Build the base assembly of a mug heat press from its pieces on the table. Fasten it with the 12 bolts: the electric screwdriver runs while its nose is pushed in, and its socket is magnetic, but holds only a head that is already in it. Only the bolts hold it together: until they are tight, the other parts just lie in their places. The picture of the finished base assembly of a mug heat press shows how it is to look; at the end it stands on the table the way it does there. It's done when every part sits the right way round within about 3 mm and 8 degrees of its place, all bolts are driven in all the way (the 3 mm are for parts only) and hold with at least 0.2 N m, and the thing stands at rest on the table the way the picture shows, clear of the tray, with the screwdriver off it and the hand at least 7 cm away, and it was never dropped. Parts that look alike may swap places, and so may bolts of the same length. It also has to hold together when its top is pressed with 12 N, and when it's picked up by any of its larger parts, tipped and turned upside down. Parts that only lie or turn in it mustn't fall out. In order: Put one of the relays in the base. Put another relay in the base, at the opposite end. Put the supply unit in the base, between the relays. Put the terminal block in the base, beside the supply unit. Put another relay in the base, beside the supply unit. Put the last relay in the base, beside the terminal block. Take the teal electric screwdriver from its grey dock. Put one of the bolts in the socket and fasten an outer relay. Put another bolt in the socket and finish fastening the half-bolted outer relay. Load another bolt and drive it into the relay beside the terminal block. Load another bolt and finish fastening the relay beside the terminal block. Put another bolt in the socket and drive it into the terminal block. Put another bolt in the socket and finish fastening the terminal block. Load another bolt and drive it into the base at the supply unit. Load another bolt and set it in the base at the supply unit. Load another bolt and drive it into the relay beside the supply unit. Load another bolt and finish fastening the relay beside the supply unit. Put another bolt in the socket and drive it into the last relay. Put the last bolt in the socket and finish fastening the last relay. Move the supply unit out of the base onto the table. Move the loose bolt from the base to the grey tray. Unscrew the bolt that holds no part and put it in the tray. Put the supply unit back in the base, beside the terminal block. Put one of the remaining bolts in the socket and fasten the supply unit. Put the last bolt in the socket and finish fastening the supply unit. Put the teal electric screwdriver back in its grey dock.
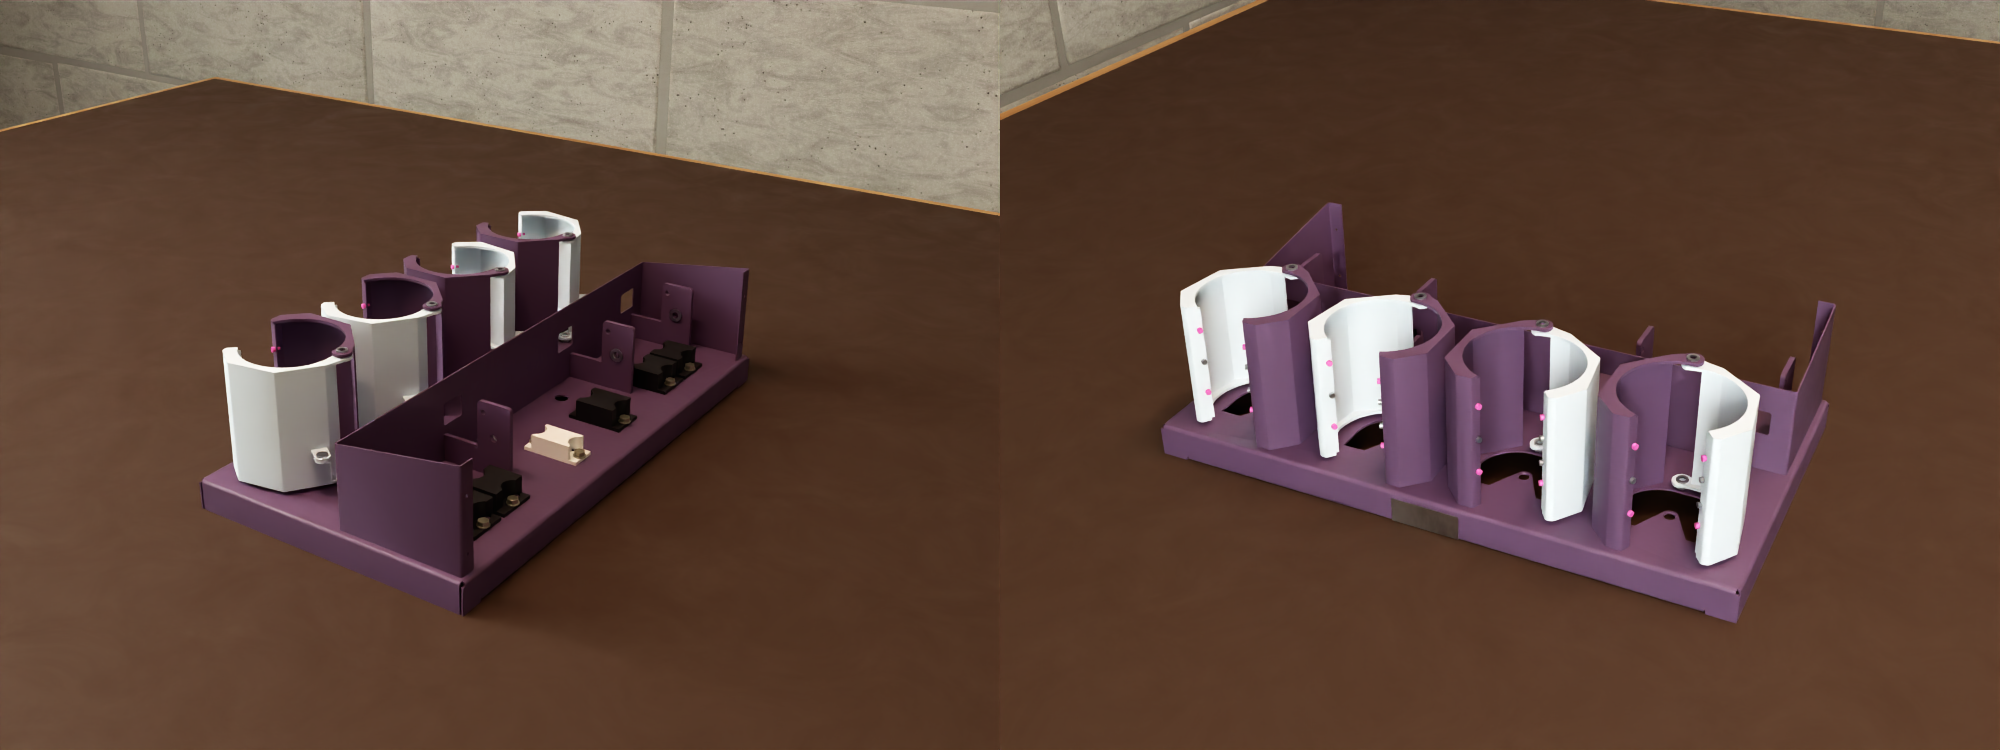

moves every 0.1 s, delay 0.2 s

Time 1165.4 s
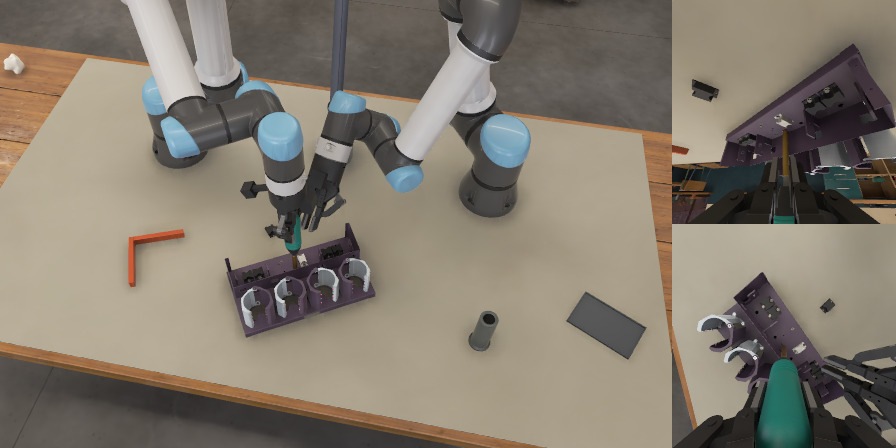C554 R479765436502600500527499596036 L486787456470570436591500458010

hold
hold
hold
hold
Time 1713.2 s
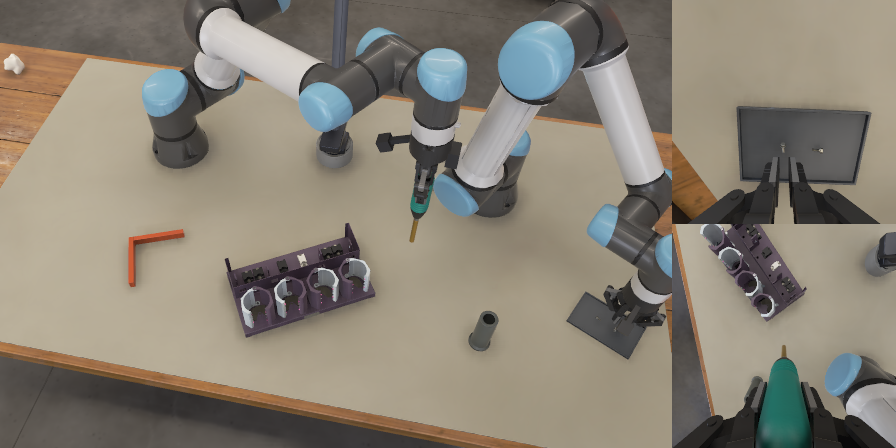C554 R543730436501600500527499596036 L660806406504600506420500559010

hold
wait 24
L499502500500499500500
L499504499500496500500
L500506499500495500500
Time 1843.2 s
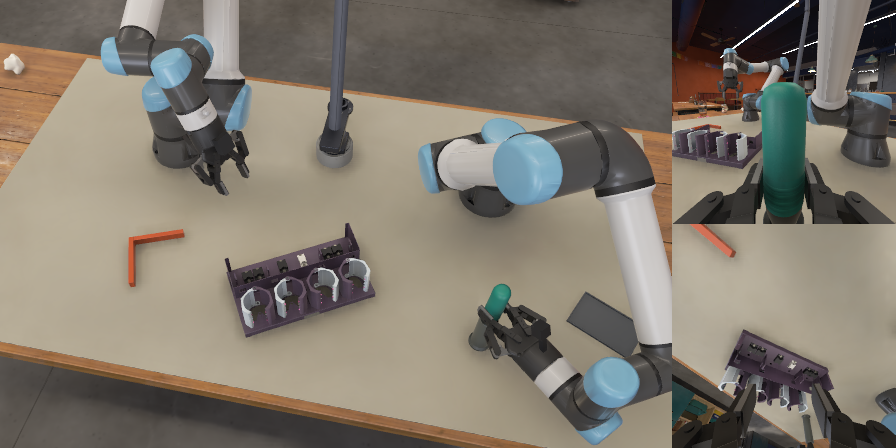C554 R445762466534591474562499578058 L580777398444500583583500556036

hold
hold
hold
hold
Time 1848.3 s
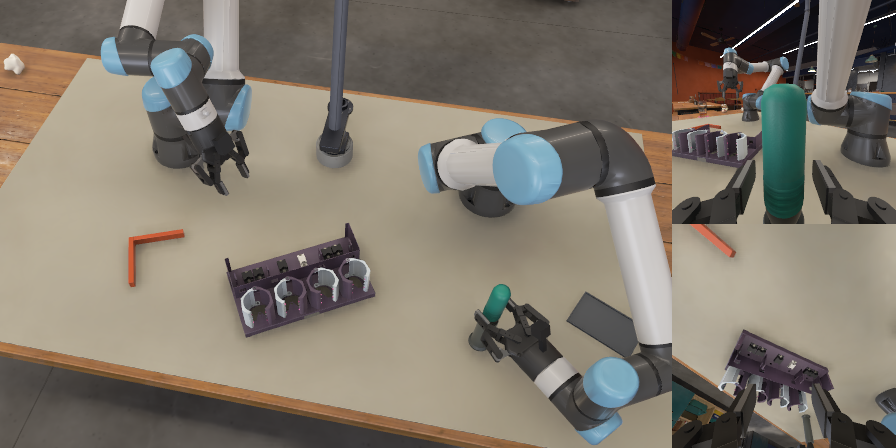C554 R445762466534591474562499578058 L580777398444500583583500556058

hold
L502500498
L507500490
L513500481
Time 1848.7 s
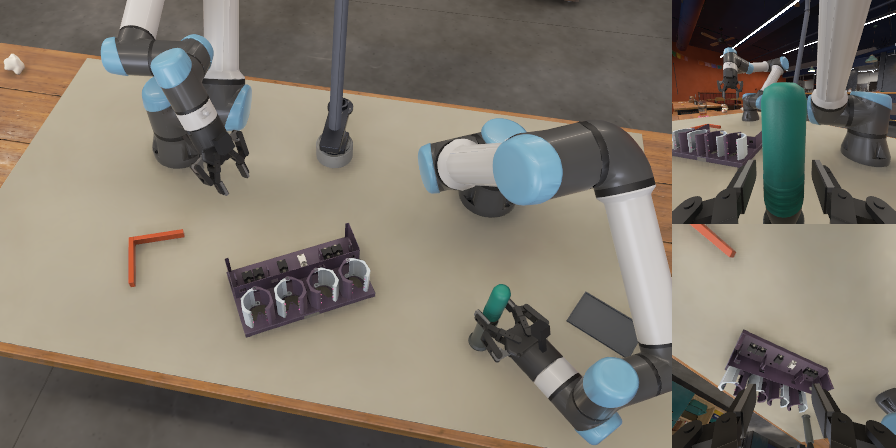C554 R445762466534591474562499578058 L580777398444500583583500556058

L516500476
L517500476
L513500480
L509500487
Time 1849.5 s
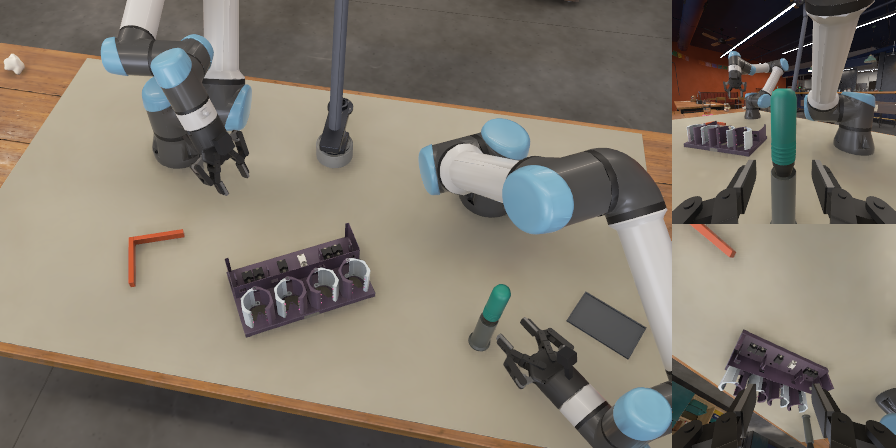C554 R445762466534591474562499578058 L589777384444501583583500556058

hold
hold
hold
hold
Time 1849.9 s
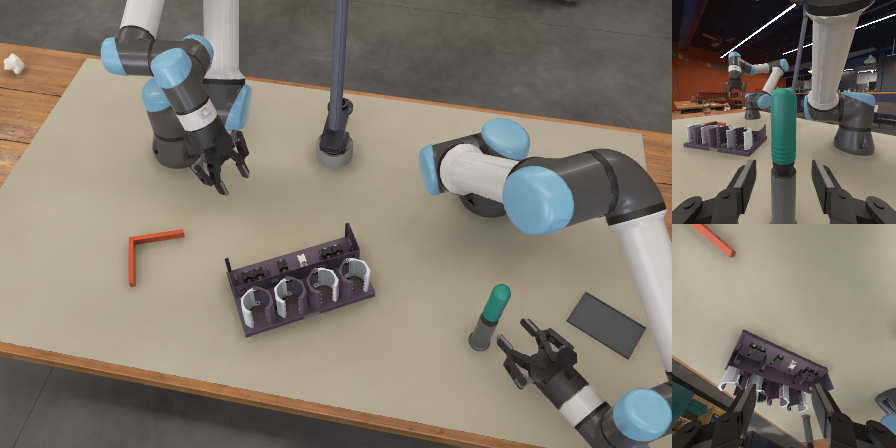C554 R445762466534591474562499578058 L589777385444500583583500556058

hold
hold
hold
hold
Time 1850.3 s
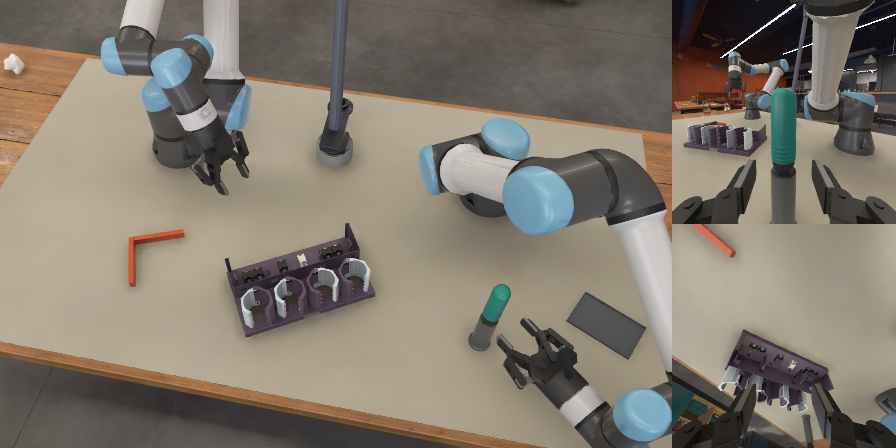C554 R445762466534591474562499578058 L589777385444500583583500556058

hold
hold
hold
hold
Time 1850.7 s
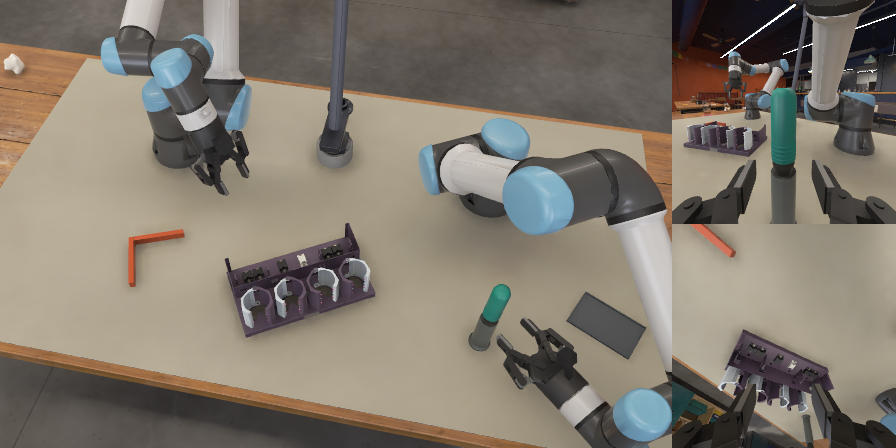C554 R445762466534591474562499578058 L589777385444500583583500556058

done
